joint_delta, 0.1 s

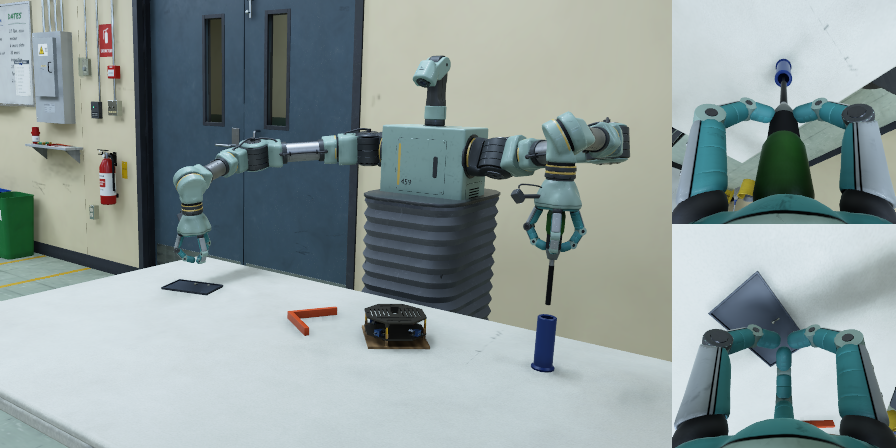R joints 85 52 -100 61 -117 100 25, 533 -485 71, -13 -2 -99, -66 75 7, 10, tips 0 -13 133, 11 7 133, -11 6 133. L joints 116 66 -112 78 -118 115 -130, 487 519 252, 1 0 -100, -21 -98 0, 23, tips 0 19 132, 17 -10 132, -17 -10 132. Torso joints 336. Base. Camera 1805 904 538, -80 -57 -18, -58 81 3

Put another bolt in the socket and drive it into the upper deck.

R495497502492498494510501t500500500i500500500m500500500 L501500500500500501499485t500485490i476510481m524510481 B500500500
